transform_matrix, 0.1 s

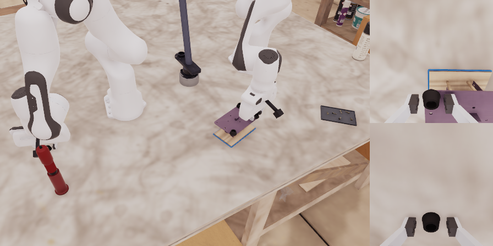R 124 -728 773, 0 0 -100, -34 -94 0, 46. L 433 73 844, 0 1 -100, 26 -97 -1, 38. Camera 1107 -635 1705, -63 34 -70, 48 88 0
right matrix: 0.942 -0.337 0.000 0.124 -0.337 -0.942 -0.001 -0.728 0.001 0.001 -1.000 0.773; gripper: 0.046
left matrix: 0.967 0.255 0.003 0.433 0.255 -0.967 0.009 0.073 0.005 -0.008 -1.000 0.844; gripper: 0.038

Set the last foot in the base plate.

right matrix: 0.941 -0.337 0.001 0.125 -0.337 -0.941 -0.001 -0.728 0.001 0.001 -1.000 0.773; gripper: 0.014
left matrix: 0.967 0.255 0.003 0.433 0.255 -0.967 0.010 0.073 0.005 -0.009 -1.000 0.844
